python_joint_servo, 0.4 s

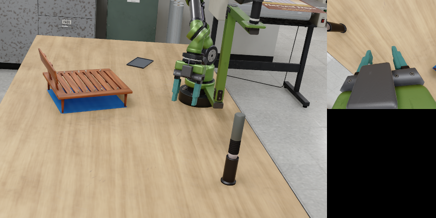R joints -39 23 42 97 -40 63 10, 150 446 185, 12 23 -97, 89 -46 0, 58. Camera 432 1802 748, -14 -90 -40, -99 11 10
arm.servo_j([-0.683, 0.395, 0.738, 1.696, -0.705, 1.092, 0.175])
arm.gripper.move(0.058)

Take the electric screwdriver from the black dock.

arm.servo_j([-0.746, 0.508, 0.792, 1.592, -0.746, 1.041, 0.002])
